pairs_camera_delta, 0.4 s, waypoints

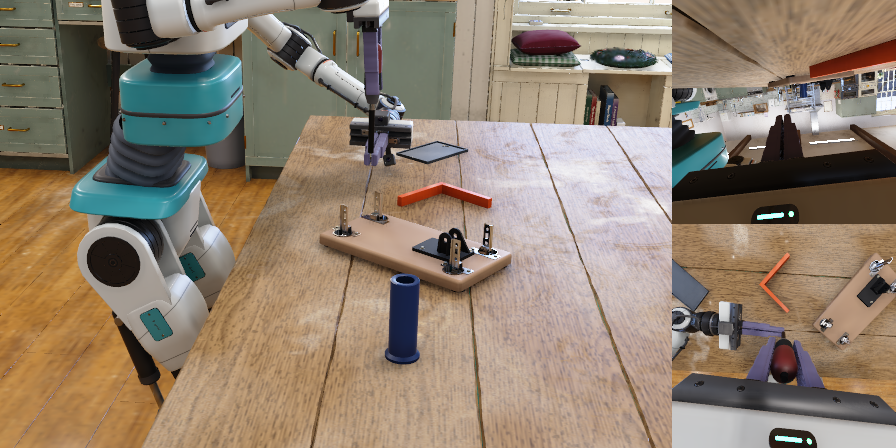R 73 -263 1723, 5 93 35, -19 36 -91, 33. L 70 -130 1788, -18 44 -88, 98 8 -17, 3. Base. Camera 619, 1 -93 -36

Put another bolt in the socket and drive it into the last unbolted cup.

R: position x=+0 y=+1 z=+0 rotation rx=-0.1 ry=+0.0 rz=-0.1 grip=-33 | L: position x=+0 y=+1 z=+0 grip=+14 | base forward=+0 left=+0 turn_left=+0.0
